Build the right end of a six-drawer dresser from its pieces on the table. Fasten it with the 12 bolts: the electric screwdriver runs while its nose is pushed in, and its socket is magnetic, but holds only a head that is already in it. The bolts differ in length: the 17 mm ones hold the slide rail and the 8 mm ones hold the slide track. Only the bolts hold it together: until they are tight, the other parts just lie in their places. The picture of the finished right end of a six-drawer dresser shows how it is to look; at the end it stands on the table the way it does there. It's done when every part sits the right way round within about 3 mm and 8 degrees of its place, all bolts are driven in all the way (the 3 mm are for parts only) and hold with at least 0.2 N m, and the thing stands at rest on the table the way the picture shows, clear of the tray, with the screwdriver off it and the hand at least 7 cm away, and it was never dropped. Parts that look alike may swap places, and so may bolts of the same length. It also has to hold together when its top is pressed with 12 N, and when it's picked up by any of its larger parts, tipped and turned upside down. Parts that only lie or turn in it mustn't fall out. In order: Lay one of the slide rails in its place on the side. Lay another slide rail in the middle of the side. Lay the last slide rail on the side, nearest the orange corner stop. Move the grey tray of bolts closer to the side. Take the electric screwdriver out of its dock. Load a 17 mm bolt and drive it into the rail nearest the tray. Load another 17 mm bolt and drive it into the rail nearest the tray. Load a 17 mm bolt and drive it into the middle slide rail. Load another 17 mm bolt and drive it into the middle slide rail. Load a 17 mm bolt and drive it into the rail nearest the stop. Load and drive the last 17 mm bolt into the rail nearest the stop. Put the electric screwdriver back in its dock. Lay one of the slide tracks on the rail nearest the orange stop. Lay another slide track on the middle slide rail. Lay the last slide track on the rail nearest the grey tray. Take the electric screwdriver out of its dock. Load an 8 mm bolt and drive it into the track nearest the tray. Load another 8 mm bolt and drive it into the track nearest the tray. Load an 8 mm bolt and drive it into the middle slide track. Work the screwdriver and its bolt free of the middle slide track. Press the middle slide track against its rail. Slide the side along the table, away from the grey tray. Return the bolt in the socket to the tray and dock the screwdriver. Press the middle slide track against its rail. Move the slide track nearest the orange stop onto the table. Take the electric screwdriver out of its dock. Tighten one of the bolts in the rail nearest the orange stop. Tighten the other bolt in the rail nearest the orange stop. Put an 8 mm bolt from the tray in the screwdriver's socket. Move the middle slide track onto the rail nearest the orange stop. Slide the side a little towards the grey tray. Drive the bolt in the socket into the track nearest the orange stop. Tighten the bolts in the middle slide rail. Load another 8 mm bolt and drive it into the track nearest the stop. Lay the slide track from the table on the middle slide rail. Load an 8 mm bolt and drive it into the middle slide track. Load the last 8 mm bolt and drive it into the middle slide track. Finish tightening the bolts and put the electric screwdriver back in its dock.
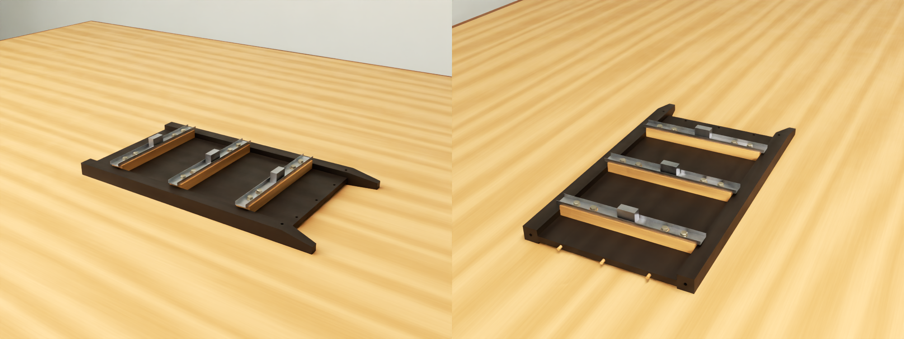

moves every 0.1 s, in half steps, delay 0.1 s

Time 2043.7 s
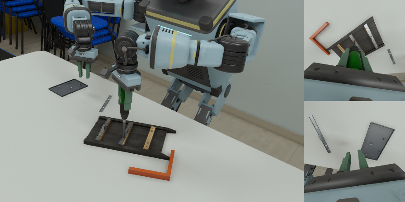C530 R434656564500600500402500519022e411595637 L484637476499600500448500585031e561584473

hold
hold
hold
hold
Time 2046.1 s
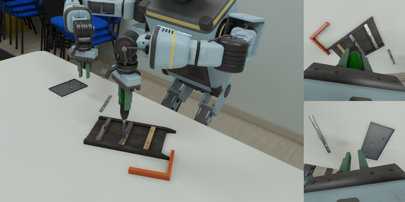C530 R434656564500600500402500519022e411595637 L484637476499600500448500585031e561584473

hold
hold
hold
hold
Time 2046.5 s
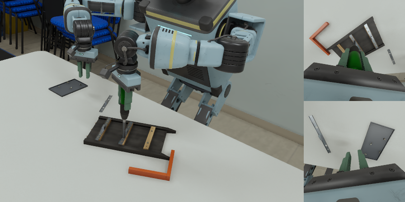C530 R434656564500600500402500519022e411595637 L484637476499600500448500585031e561584473

hold
hold
hold
hold
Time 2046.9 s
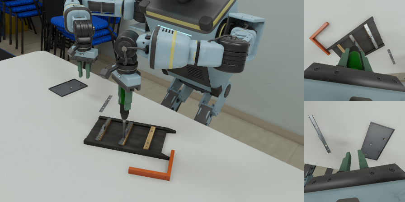C530 R434656564500600500402500519022e411595637 L484637476499600500448500585031e561584473

hold
hold
hold
hold
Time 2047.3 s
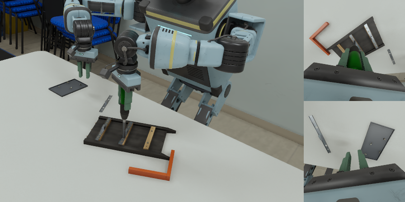C530 R434656564500600500402500519022e411595637 L484637476499600500448500585031e561584473

hold
hold
hold
hold
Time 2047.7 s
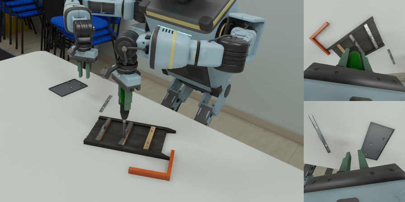C530 R434656564500600500402500519022e411595637 L484637476499600500448500585031e561584473

hold
hold
hold
hold
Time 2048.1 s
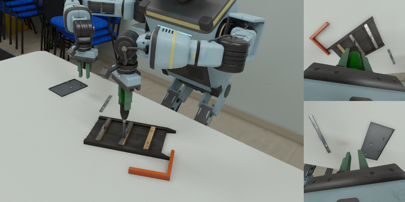C530 R434656564500600500402500519022e411595637 L484637476499600500448500585031e561584473

hold
hold
hold
hold
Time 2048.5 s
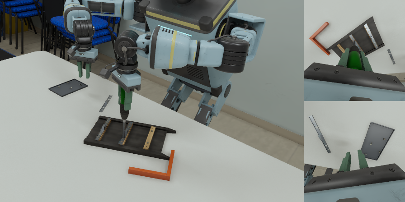C530 R434656564500600500402500519022e411595637 L484637476499600500448500585031e561584473

hold
hold
hold
hold
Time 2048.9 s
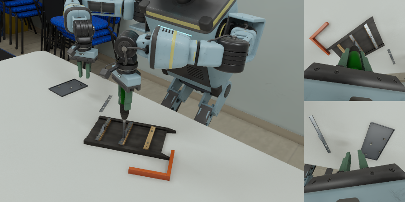C530 R434656564500600500402500519022e411595637 L484637476499600500448500585031e561584473

hold
hold
hold
hold
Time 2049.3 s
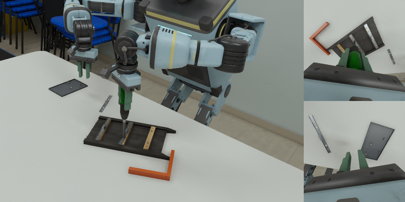C530 R434656564500600500402500519022e411595637 L484637476499600500448500585031e561584473

hold
hold
hold
hold
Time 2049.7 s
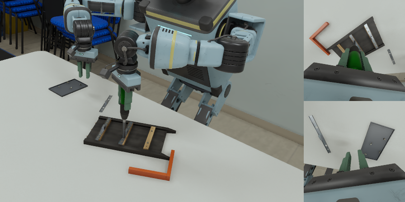C530 R434656564500600500402500519022e411595637 L484637476499600500448500585031e561584473

L502502499
hold
L503502498
hold
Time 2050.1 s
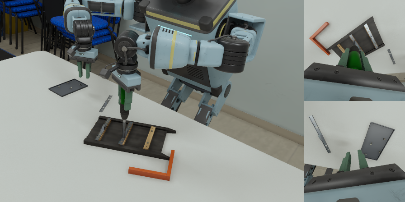C530 R434656564500600500402500519022e411595637 L484637476499600500448500585031e561584473

hold
hold
hold
hold
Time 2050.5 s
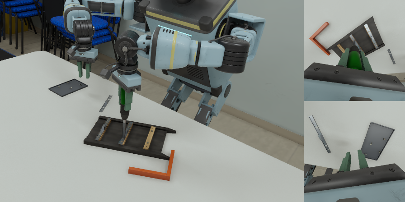C530 R434656564500600500402500519022e411595637 L484637476499600500448499585031e561584472

hold
hold
hold
hold
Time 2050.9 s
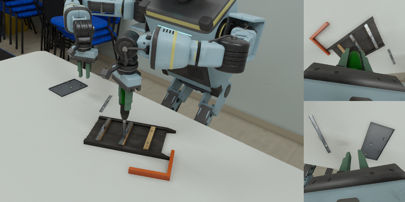C530 R434656564500600500402500519022e411595637 L484637476499600500448499585031e561584472

hold
hold
hold
hold
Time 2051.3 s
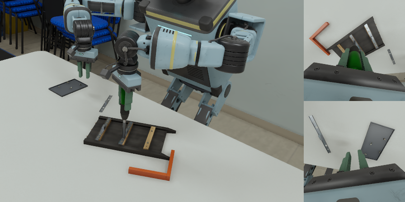C530 R434656564500600500402500519022e411595637 L484637476499600500448499585031e561584472

hold
hold
hold
hold
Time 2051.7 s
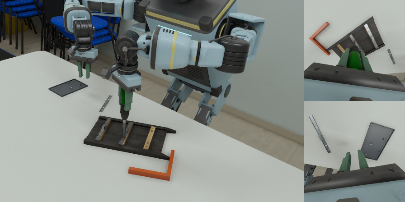C530 R434656564500600500402500519022e411595637 L484637476499600500448499585031e561584472

hold
hold
hold
hold
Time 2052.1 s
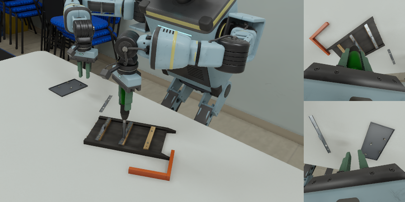C530 R434656564500600500402500519022e411595637 L484637476499600500448499585031e561584472

hold
hold
hold
hold
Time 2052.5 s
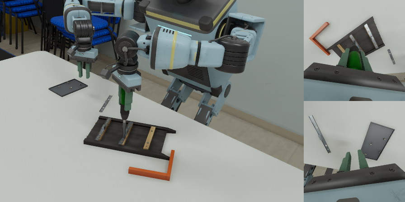C530 R434656564500600500402500519022e411595637 L484637476499600500448499585031e561584472

hold
hold
hold
hold
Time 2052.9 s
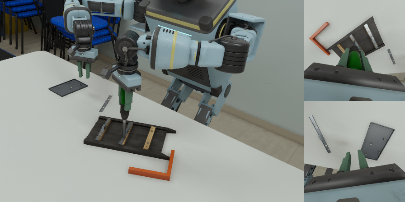C530 R434656564500600500402500519022e411595637 L484637476499600500448499585031e561584472

hold
hold
hold
hold
